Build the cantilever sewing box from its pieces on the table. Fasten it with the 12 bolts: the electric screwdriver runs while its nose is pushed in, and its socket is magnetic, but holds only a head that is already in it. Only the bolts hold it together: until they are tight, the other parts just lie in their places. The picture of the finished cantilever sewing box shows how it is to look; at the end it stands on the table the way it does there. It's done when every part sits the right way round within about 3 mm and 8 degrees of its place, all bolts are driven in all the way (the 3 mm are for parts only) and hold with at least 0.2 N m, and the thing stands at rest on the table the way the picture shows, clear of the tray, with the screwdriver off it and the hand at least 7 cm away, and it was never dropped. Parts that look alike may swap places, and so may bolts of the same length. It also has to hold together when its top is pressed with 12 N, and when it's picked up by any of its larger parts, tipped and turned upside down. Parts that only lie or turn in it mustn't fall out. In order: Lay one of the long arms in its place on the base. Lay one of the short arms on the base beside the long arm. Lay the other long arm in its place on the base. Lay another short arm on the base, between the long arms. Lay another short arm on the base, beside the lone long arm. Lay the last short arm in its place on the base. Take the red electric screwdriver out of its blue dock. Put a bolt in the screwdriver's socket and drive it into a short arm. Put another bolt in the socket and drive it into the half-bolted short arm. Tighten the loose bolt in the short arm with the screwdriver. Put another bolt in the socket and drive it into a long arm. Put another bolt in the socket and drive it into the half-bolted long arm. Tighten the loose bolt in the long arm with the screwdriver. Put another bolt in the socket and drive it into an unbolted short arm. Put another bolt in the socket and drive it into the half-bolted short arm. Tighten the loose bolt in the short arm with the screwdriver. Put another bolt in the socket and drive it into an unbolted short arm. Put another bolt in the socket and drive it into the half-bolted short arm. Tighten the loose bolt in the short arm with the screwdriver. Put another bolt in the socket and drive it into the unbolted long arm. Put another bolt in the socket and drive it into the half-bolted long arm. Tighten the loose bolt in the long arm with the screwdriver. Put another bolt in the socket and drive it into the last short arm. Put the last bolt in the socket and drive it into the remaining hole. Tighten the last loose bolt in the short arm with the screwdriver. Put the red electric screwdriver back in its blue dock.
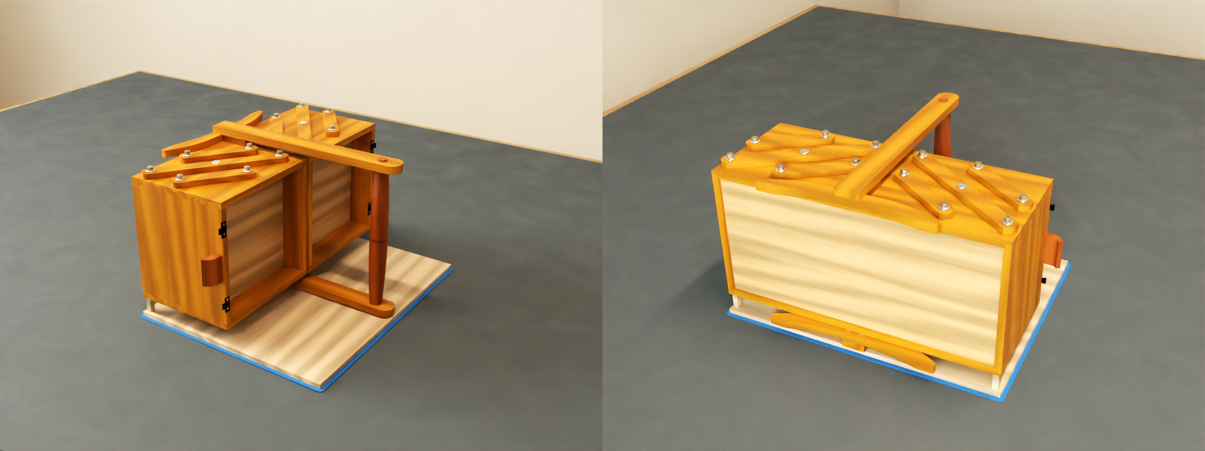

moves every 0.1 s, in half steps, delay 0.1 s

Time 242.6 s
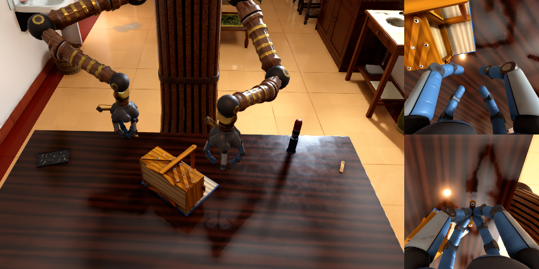C542 R417766551500600500568500574006t500488679i517502678m503513679r485497677e331657599 L527754497500600501504499600058t500539679i538500679m500461679r461500679e587703577

R553440440500506500500 L600506524501460499500e571488535
R551440439500506500500 L603508524500460500500
R553444437499506499500 L603510527500460500500e556502546
R557464433499504499500 L601512526501458499500e558490543
R561486428499504501500 L600514524501458499500
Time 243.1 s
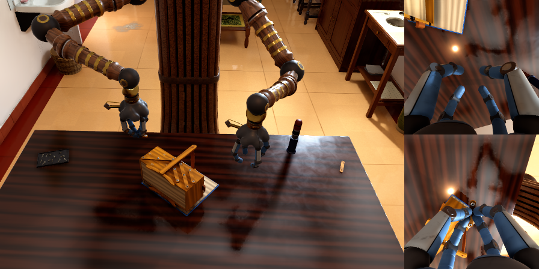C542 R432750533500600500572500570006t500488679i517502678m503513679r485497677e342651584 L556757503500600501466500594058t500539679i538500679m500461679r461500679e606704591

R564498425499506501500 L599516523500458500500e532516548
R562502424 L599518523500456500500
R557502430499504499500 L599518526501456499500
R553502437499504499500 L597520525500458497500e519514542
R546504444 L597520525499458499500
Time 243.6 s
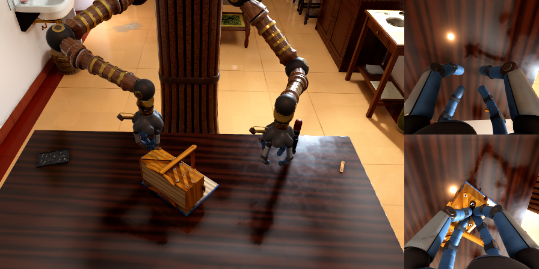C542 R449750513500600501575499567006t500488679i517503678m503513679r485497677e361654568 L583762509500600501431499572058t500539679i538500679m500461679r461500679e616708606

R538512456497502500500 L597520525499458499500
R523524472 L596520526501458499500e513510533
R509530487e524516489 L596520526501458499500
R500526497 L596518523500460497500
R497518500 L596518523499460499500e508502524
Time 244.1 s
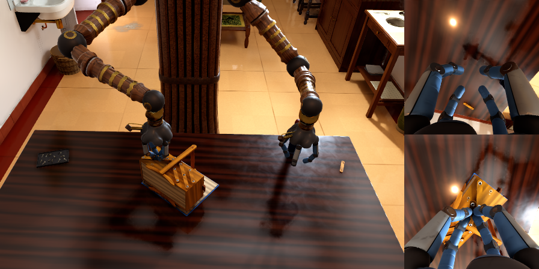C542 R457756504499600501575500566005t500488679i517503678m503513679r485497677e373658561 L611769516500600501408499539058t500539679i538500679m500461679r461500679e620712618

L597520525499460499500
L596522526500462497500
L594522525500464497500e510496512
L599520523499466499500
L599518523499466499500
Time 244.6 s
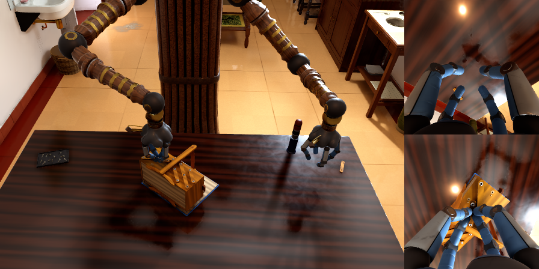C542 R457758504500600500575500566005t500488679i517503678m503513679r485497677e374659561 L638775522500600501400500503058t500539679i538500679m500461679r461500679e622713625

L594518525499468499500e513486501
L590518523500472497500
L586516522498474496500
R497500503 L577514520497478497500
L567512519499482499500
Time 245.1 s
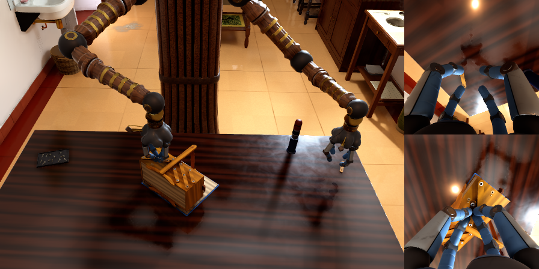C542 R457758504500600500575500566005t500488679i517503678m503513679r485497677e374659561 L664781528500600500403500475058t500539679i538500679m500461679r461500679e626709626

L552514515500486497500
L536516511500490497500
L519518506499494499500
L506516503
L499508501
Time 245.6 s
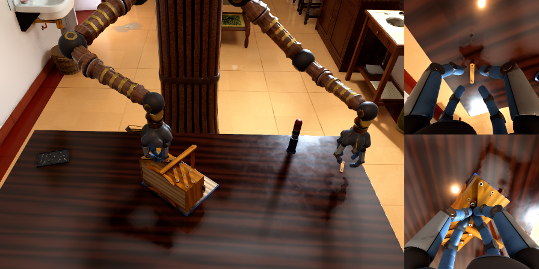C542 R457758504500600500575500566005t500488679i517503678m503513679r485497677e374659561 L675786531499600500407499464058t500539679i538500679m500461679r461500679e627707624

hold
hold
hold
L497498503
hold
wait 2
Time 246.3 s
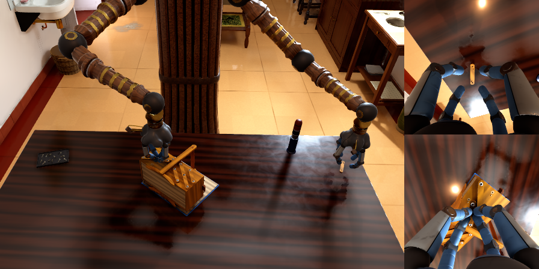C542 R457758504500600500575500566005t500488679i517503678m503513679r485497677e374659561 L675787531500600500406500465058t500539679i538500679m500461679r461500679e627708624

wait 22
R499500501500498500500
R496506496500490497500
R494512492500484497500
R494512492
R497510497499496499500
hold
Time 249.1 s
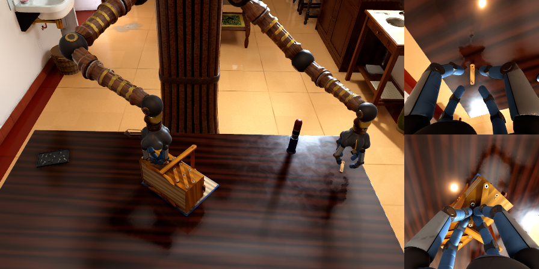C542 R456760502501600500570499571005t500488679i517503678m503513679r485497677e374660561 L675787531500600500406500465058t500539679i538500679m500461679r461500679e627708624

hold
R499498501
hold
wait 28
R497500503
R496504502500502500500
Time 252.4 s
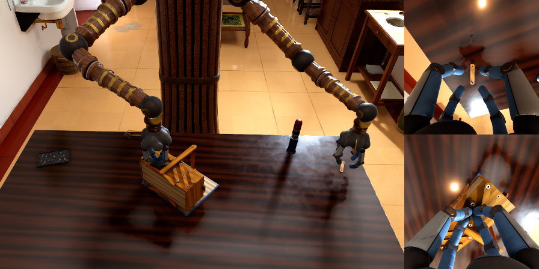C542 R456761502501600500570499572005t500488679i517503678m503513679r485497677e374661561 L675787531500600500406500465058t500539679i538500679m500461679r461500679e627708624

R496504502
R497504503
hold
hold
hold
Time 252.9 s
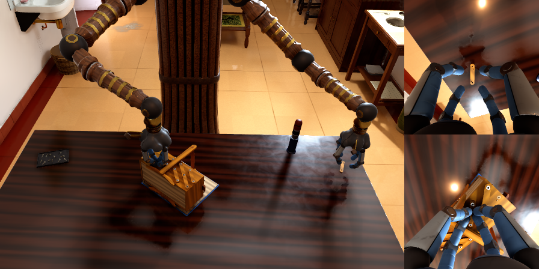C542 R456762502501600500570499571005t500488679i517503678m503513679r485497677e374662562 L675787531500600500406500465058t500539679i538500679m500461679r461500679e627708624

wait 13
Rt500507496i490497495m497489493r508503496
Rt500501498i495497497m497495496r503503498
Rt500495500i500497500m497503499r498503501
Rt500493500i502498501m497506500r496503501
Rt500494501i503498501m497506501r496504502
R499498501i503497501r497503501
Rr498503501
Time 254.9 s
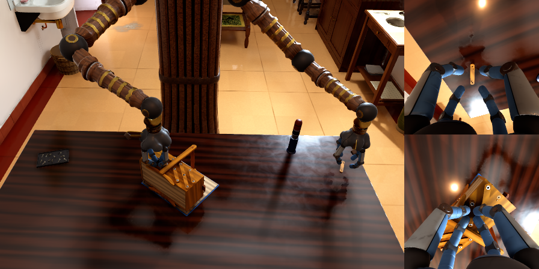C542 R456762502501600500570499571018t500481679i517502678m500518679r481499679e374662562 L675787531500600500406500465058t500539679i538500679m500461679r461500679e627708624

R497498503i503497501
R497496503m500499500r500501500
R497494503i503497502
R497494503r501500499
R499492501i500499500
